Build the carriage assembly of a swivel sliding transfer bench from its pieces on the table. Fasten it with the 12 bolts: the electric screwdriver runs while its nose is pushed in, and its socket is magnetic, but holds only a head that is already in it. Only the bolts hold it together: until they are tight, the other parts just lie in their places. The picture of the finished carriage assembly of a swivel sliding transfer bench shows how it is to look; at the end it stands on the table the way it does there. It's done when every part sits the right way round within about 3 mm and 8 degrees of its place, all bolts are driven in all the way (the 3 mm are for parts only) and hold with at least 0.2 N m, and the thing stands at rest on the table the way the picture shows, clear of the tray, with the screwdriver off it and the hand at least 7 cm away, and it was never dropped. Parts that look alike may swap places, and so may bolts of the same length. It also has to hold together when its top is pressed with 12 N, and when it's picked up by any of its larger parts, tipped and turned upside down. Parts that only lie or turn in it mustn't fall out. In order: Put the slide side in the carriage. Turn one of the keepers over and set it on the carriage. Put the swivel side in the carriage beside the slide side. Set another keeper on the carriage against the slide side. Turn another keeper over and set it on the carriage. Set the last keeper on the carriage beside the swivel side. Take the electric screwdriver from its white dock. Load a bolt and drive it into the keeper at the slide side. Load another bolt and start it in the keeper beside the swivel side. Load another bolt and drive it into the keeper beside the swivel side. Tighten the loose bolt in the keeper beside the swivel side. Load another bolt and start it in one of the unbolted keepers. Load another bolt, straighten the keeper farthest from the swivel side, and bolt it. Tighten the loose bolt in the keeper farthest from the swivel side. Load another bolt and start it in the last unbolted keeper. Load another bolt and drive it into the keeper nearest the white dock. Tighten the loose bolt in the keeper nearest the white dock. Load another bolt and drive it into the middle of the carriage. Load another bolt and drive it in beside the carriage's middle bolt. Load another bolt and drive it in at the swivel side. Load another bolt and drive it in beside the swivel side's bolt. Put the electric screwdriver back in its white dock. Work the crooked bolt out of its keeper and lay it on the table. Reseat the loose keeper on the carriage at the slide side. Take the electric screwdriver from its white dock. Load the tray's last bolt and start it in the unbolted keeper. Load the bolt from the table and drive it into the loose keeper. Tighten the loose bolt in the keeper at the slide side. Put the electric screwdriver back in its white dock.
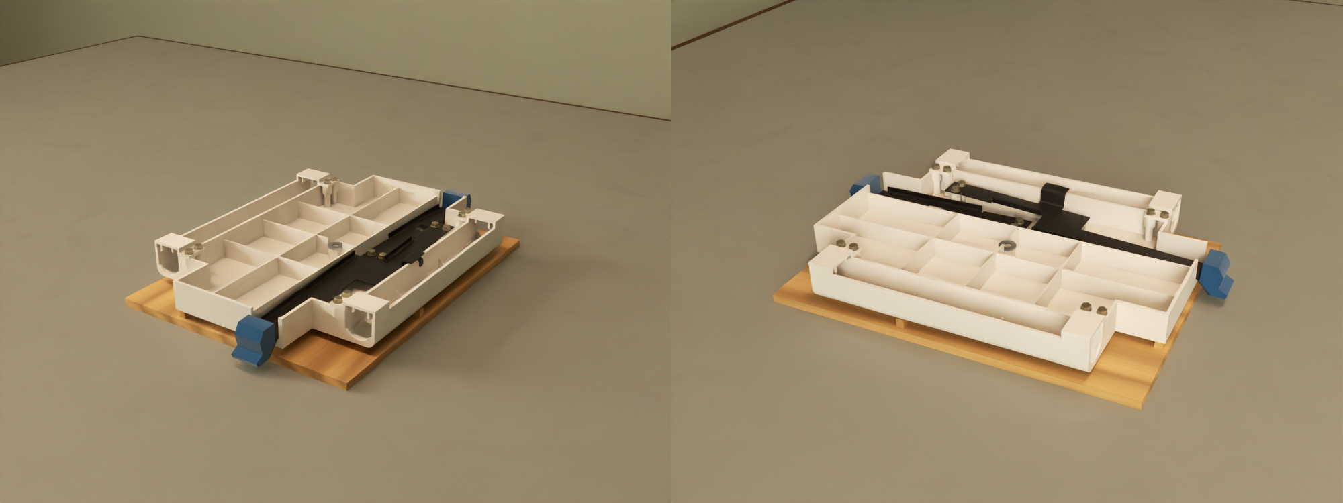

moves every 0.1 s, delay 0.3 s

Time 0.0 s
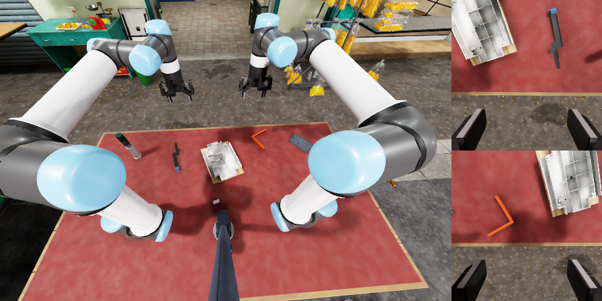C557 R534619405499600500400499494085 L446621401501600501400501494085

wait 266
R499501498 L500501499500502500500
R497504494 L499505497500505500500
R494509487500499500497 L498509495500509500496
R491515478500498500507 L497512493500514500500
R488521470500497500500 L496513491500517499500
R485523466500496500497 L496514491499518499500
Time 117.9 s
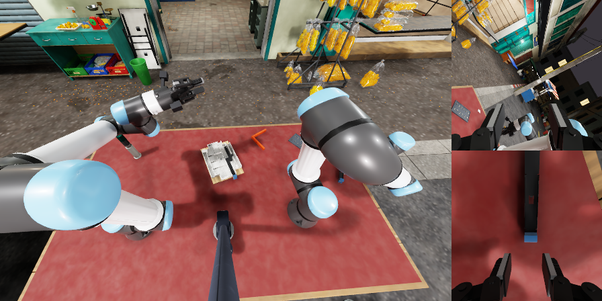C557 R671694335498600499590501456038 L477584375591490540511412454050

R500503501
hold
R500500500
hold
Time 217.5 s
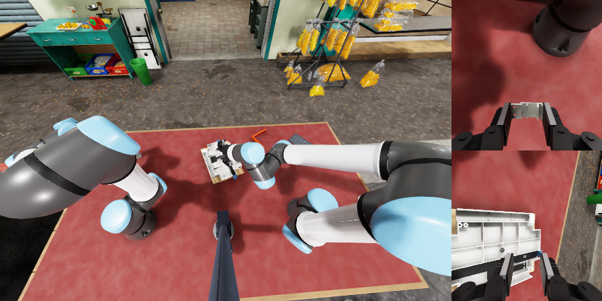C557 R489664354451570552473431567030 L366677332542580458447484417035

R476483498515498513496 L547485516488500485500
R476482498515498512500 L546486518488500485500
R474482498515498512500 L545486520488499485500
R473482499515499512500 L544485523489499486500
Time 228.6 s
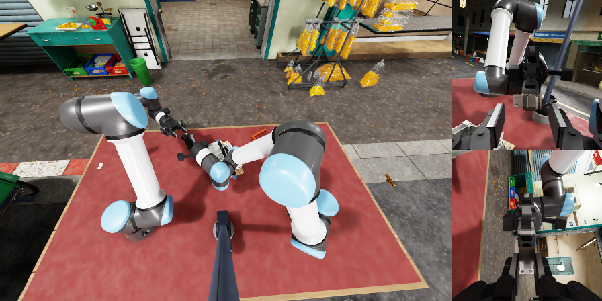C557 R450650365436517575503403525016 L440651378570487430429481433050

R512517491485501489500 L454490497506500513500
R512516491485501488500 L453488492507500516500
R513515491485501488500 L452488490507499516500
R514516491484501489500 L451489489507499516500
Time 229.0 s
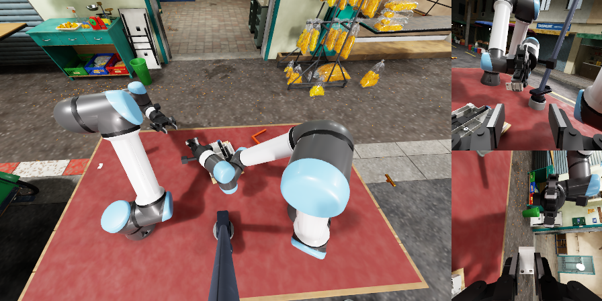C557 R457657360441541570490411544016 L420649382571503430432475431050

R513517490485501489500 L452492490507499517500
R513516490485501489500 L452493491507499517500
R513516491485501489500 L452496491507498516500
R513516491485501489500 L450498490508498516500
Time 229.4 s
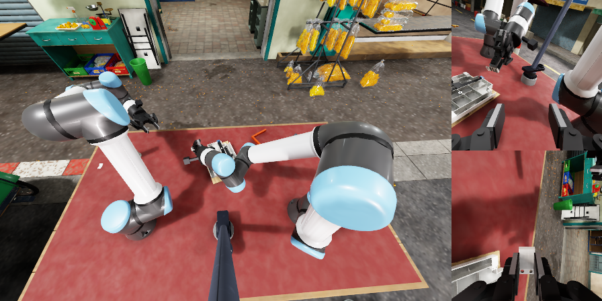C557 R462664356451564559477425563016 L399645378570527433442467426050

R513516491485502489500 L449500489508498516500
R513516490485502488500 L449501489507497516500
R514516490486501488500 L449502489507497516500
R514516490486501489500 L448503489508497516500
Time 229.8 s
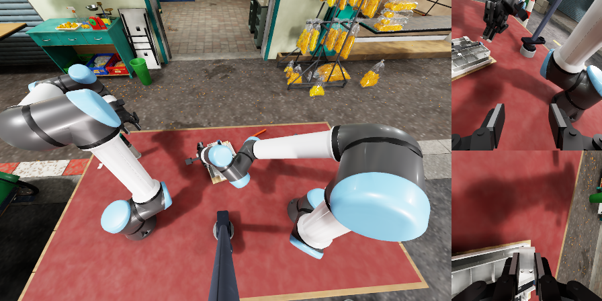C557 R467671352462581545470443576016 L379644374565547440452464420050

R513515491486502489500 L450505490508497516500
R513515490485502488500 L449507491508496517500
R513515491486501489500 L452511492508496517500
R513516491486501489500 L454515492509496517500
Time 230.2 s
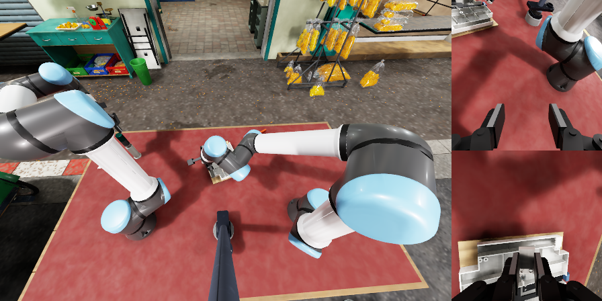C557 R473678348478594528464466587016 L356646370555567450466463413050

R512520492486502489500 L457520493509495516500
R510523493488502490500 L459524493510495516500
R507527495492501493500 L460530493510495516500
R504528498496500497500 L464533494510494515500
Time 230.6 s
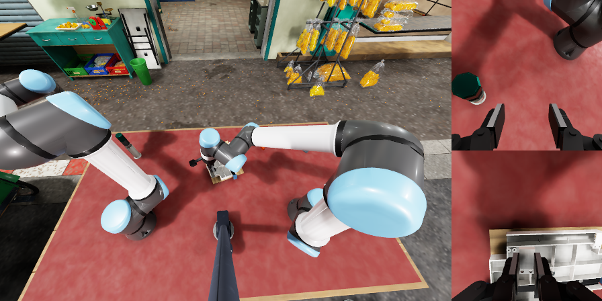C557 R480687344497600505463494593016 L333653366539585465483470406050

R502525499 L466538494511494515500
R501518500 L468539494511494515500
R500509500 L469541494511494515500
L470542495511494515500
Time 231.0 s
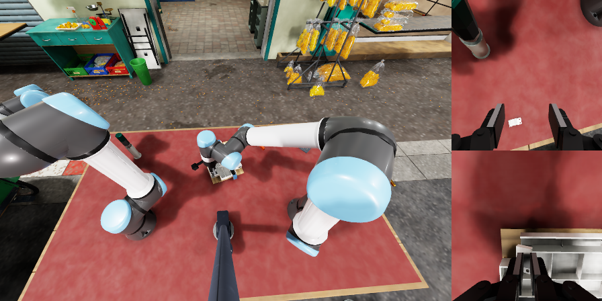C557 R481697342501600499463502593000 L319666364525595479495480402050

R500497500500500500500 L513483502496503495500
hold
hold
L501506500
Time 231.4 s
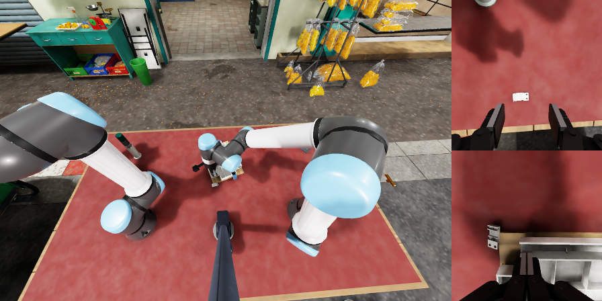C557 R481699343501600499463501593000 L313676363518597487501487401050

R500500500
hold
hold
hold
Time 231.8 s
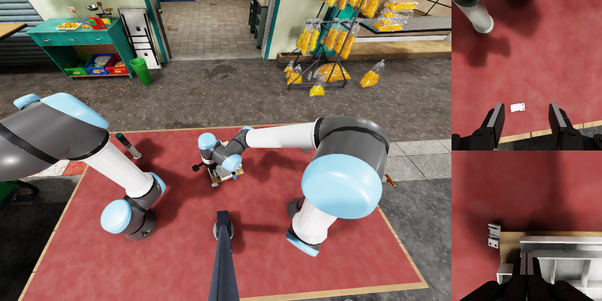C557 R481698343501600499463501593000 L315671363520597484498484401050

hold
hold
L500499500
hold
L500500500
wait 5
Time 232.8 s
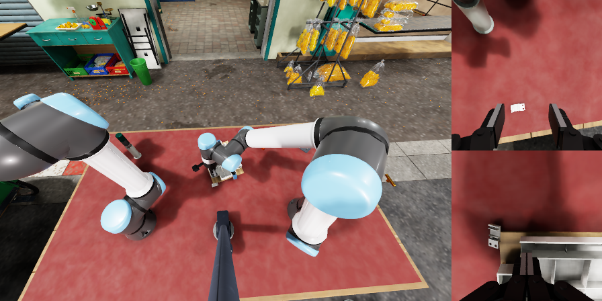C557 R481698343501600499463501593000 L315671363520597484498484401050

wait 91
R500500500500500500514
R500500499500498500506
R500500498501494500508
R501500496502489500500
R502500494502485500505
R502501493502483500500
R502501493502483500505
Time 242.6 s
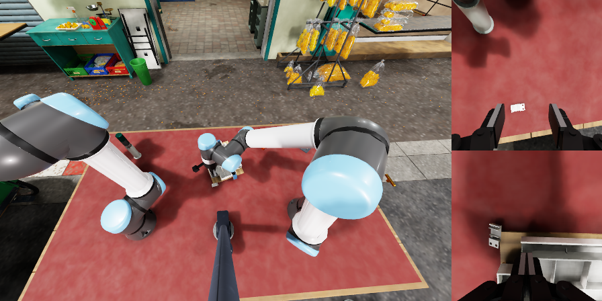C557 R481698342501600500457500590005 L315671363520597484498484401050

R502501494502483500500
R502501494502483500505
R501501493502482500500
R501500493502482499505
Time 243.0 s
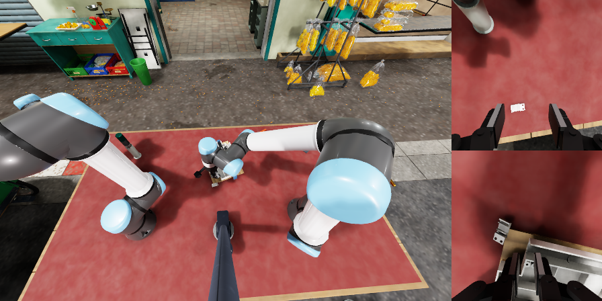C557 R482699339500600504433497574016 L315671363520597484498484401050

R501500493503483499500
R501500494503483499506
R501501494502483499500
R502501493502483499505
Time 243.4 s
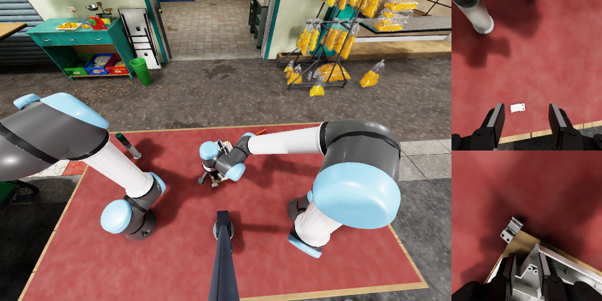C557 R483699336500600508416496553025 L315671363520597484498484401050

R502501493503483499500
R501500494503482499505
R501501494502482499500
R502501493502483498505
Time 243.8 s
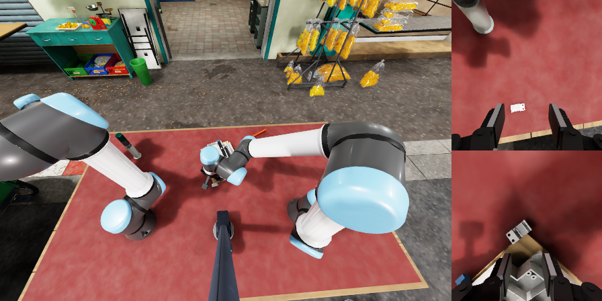C557 R483699333499599511406495532034 L315671363520597484498484401050

R502501493503483498500
R501500494503483499505
R502500494503484498500
R502500494503483498503
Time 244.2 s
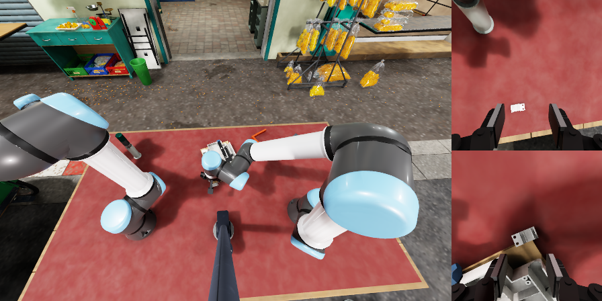C557 R484700330497599515400497502043 L315671363520597484498484401050

R501500494502485499500
R500500496501489499500
R500500498501493499500
hold
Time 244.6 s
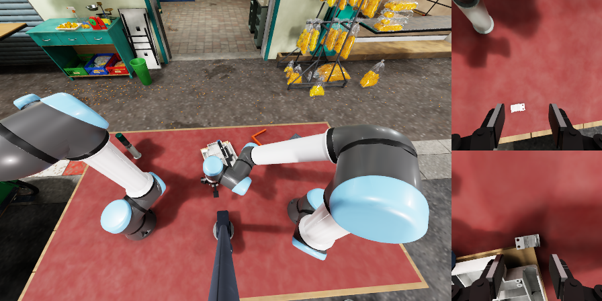C557 R485700328495598518402499480050 L315671363520597484498484401050

hold
hold
hold
hold
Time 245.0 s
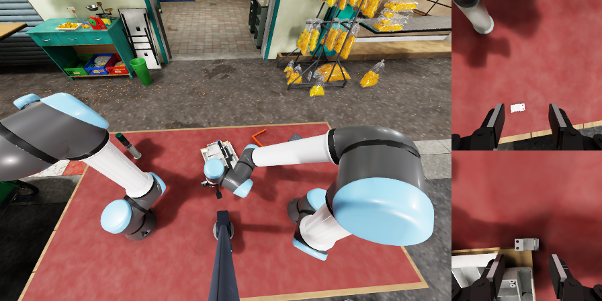C557 R485700327495598518404500472050 L315671363520597484498484401050

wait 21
R500501500500500500503
R500506501500500500503
R500511502500500500494
R499516503
R498518504500499501500
R499516503
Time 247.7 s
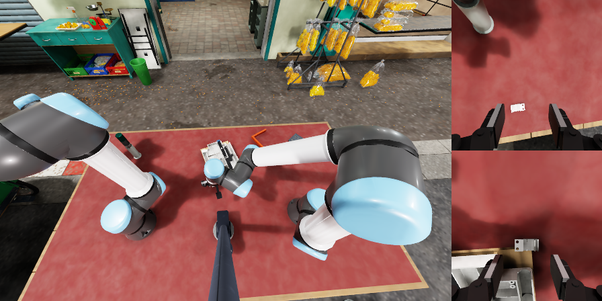C557 R485702327495598518404500472052 L315671363520597484498484401050

R499512502
R499509501
R500507500
R500503500500500500503
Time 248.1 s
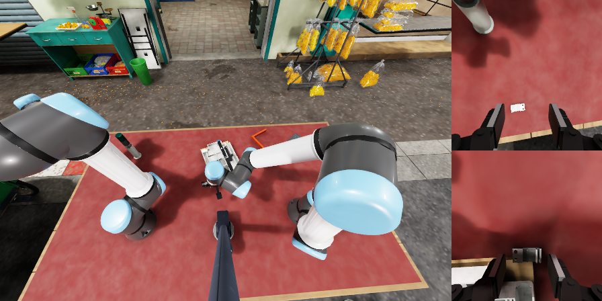C557 R484708328494598518404500471047 L315671363520597484498484401050

R500500500500500500503
R500500500500500500490
hold
R500500500
